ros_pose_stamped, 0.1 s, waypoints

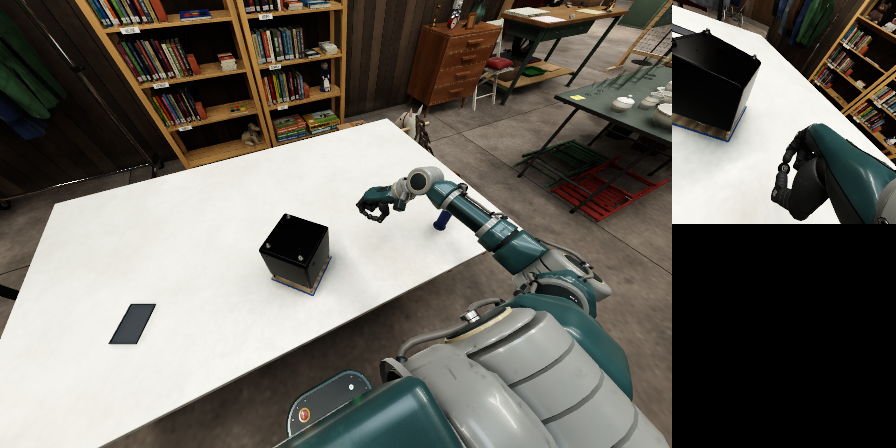R 493 -331 150, -2 14 -99, 87 50 5, 5, tips 18 31 107, 18 60 108, 6 44 71, -10 40 63, -21 39 57. Base. Head -25 52. Camera 120 -38 715, 55 -26 -79, -43 -90 0
pose: {position: {x: 0.4931, y: -0.3314, z: 0.1501}, orientation: {x: -0.498, y: -0.864, z: -0.057, w: 0.047}}
gripper: {position: 0.0054}
thumb: {thumb_x: 0.0177, thumb_y: 0.0314, thumb_z: 0.1068}
index: {index_x: 0.0181, index_y: 0.0598, index_z: 0.1082}
middle: {middle_x: 0.0061, middle_y: 0.0439, middle_z: 0.0709}
ring: {ring_x: -0.0096, ring_y: 0.0405, ring_z: 0.0634}
little: {little_x: -0.0209, little_y: 0.0390, little_z: 0.0572}
base: {forward: 0.0000, left: 0.0000, turn_left: 0.000}
head: {pan: -0.441, tilt: 0.909}

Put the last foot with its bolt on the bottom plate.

pose: {position: {x: 0.4940, y: -0.3118, z: 0.1684}, orientation: {x: -0.456, y: -0.887, z: -0.055, w: 0.050}}
gripper: {position: 0.0034}
thumb: {thumb_x: 0.0176, thumb_y: 0.0324, thumb_z: 0.1057}
index: {index_x: 0.0184, index_y: 0.0572, index_z: 0.1070}
middle: {middle_x: 0.0061, middle_y: 0.0438, middle_z: 0.0721}
ring: {ring_x: -0.0097, ring_y: 0.0406, ring_z: 0.0638}
little: {little_x: -0.0211, little_y: 0.0395, little_z: 0.0586}
base: {forward: 0.0002, left: -0.0001, turn_left: 0.000}
head: {pan: -0.445, tilt: 0.909}
